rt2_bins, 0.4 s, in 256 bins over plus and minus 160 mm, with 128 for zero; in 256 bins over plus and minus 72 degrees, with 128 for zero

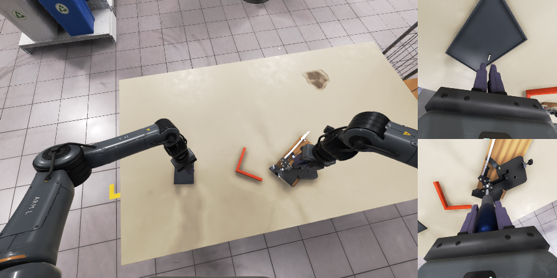R 377 -368 198, 2 0 -100, -26 -97 0, 35. L 375 90 47, -25 -18 -95, 59 -81 0, 10. Base. Head 0 69. Camera 216 0 862, 36 0 -93, 0 -100 0

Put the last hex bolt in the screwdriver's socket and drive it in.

0 129 129 128 128 128 128 255 128 128 128 128 128 128 228 128 128 128 128 128
